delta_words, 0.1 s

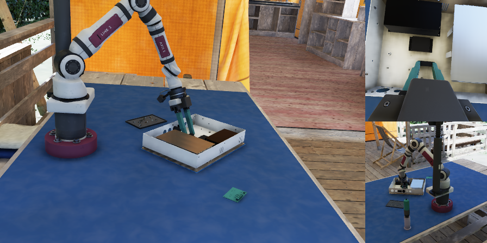R 62 527 1279, 33 91 -26, -61 0 -79, 31. Camera 557, 3 35 94, 100 -8 0

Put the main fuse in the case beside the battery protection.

R down 1 tipaway 0 open 15
